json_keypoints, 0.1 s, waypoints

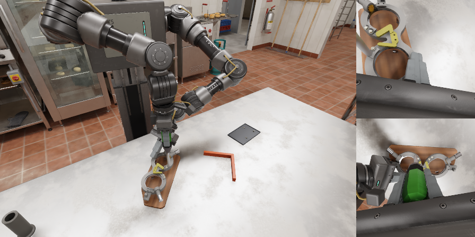R 543 22 191, 1 1 -100, 94 -34 0, 33. L 473 -19 56, 38 -67 -63, -87 -50 0, 0. Base. Camera 1018 -119 642, -75 29 -59, 38 93 -2
{"right": {"points": [542.2, 20.1, 311.1, 518.4, 30.8, 191.0, 567.8, 12.7, 191.1]}, "left": {"points": [427.2, 61.6, 132.2, 464.5, -23.9, 56.1, 481.9, -14.0, 56.1]}, "base": [0.0, 0.0, 0.000]}

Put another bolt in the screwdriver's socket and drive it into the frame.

{"right": {"points": [543.3, 20.1, 307.5, 533.8, 24.8, 187.4, 553.9, 17.7, 187.5]}, "left": {"points": [426.9, 61.6, 127.6, 464.9, -23.2, 51.1, 482.2, -13.1, 51.1]}, "base": [-0.1, 0.0, 0.000]}
